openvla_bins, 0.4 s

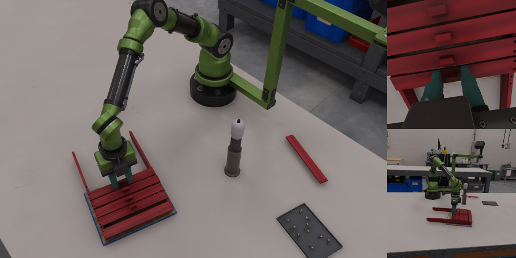R -197 141 1042, 1 68 73, -89 34 -31, 30. Camera 910, 0 -68 -73

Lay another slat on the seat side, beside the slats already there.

139 114 108 128 128 129 81
